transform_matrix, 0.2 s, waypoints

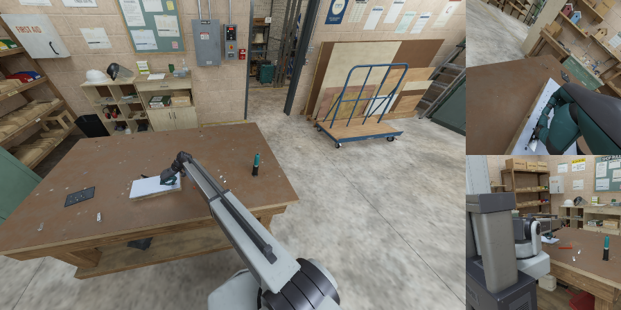R 707 449 67, -2 13 -99, -14 98 13, 0, tips 18 40 103, 20 52 102, 7 33 73, -8 29 67, -16 31 59. Base. Camera 37 157 872, 73 -14 -67, -18 -98 0
matrix: -0.990 -0.142 -0.018 0.707 -0.143 0.981 0.131 0.449 -0.001 0.132 -0.991 0.067; gripper: 0.000; thumb: 0.018 0.040 0.103; index: 0.020 0.052 0.102; middle: 0.007 0.033 0.073; ring: -0.008 0.029 0.067; little: -0.016 0.031 0.059
base: 0.000 0.000 0.000

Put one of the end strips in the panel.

matrix: -0.989 -0.149 -0.009 0.708 -0.149 0.981 0.128 0.447 -0.011 0.128 -0.992 0.047; thumb: 0.018 0.043 0.102; index: 0.020 0.050 0.101; middle: 0.007 0.032 0.073; ring: -0.008 0.029 0.065; little: -0.016 0.031 0.060
